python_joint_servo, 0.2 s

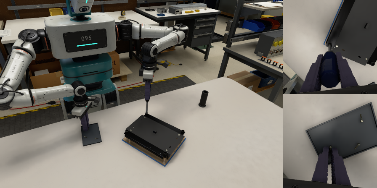R joints 62 31 -103 125 -126 83 47, 262 -89 15, 0 0 -100, 78 -62 0, 8. L joints 89 65 -91 131 -92 89 -53, 339 245 187, 1 0 -100, 87 -50 1, 29. Torso joints 392. Base. Camera 1091 -165 782, -74 37 -57, 43 90 2
right.servo_j([1.083, 0.537, -1.796, 2.175, -2.193, 1.441, 0.825])
right.gripper.move(0.008)
left.servo_j([1.545, 1.131, -1.584, 2.290, -1.604, 1.545, -0.934])
left.gripper.move(0.029)
torso.move(0.392)
base.move(0.000, 0.000, 0.000)

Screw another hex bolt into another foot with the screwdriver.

right.servo_j([1.082, 0.537, -1.797, 2.173, -2.194, 1.440, 0.825])
right.gripper.move(0.000)
left.servo_j([1.535, 1.138, -1.591, 2.292, -1.616, 1.536, -0.938])
left.gripper.move(0.000)
